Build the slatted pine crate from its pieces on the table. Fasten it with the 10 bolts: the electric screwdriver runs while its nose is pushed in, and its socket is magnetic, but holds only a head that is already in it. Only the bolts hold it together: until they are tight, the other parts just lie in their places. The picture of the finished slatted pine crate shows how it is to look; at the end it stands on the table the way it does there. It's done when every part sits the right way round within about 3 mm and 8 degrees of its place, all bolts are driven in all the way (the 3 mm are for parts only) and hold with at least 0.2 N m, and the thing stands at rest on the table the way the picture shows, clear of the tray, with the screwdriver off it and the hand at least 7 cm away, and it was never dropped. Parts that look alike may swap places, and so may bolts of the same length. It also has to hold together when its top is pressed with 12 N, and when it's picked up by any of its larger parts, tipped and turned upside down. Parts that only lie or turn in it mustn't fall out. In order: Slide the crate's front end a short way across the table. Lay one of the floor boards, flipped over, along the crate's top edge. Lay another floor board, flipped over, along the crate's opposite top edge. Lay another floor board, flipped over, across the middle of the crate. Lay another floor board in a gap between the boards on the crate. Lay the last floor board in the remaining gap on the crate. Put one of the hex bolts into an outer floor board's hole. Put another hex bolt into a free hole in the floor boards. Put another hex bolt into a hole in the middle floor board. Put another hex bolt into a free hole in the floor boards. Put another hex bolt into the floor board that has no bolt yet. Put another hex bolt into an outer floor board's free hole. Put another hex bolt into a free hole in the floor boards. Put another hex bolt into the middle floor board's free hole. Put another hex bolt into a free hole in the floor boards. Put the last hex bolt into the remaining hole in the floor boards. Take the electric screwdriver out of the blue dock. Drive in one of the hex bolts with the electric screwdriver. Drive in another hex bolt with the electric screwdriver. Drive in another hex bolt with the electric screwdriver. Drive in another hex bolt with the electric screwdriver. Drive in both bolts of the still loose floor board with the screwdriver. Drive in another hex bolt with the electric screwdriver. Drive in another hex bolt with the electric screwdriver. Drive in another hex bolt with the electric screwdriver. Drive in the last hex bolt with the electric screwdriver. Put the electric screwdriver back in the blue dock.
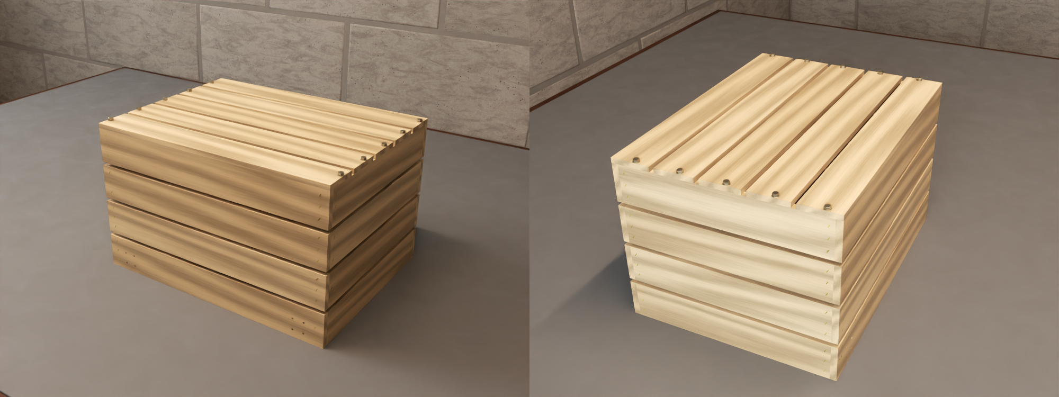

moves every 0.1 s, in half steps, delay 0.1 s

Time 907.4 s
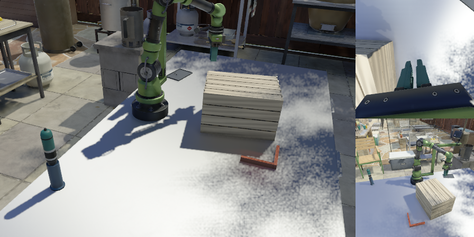C531 R547636623500600499477501597013e489553578

R483532561500414500500e550512495
R483534559500414500500
R483532559502416500500
R479530561502416500500
R477530559500416500500
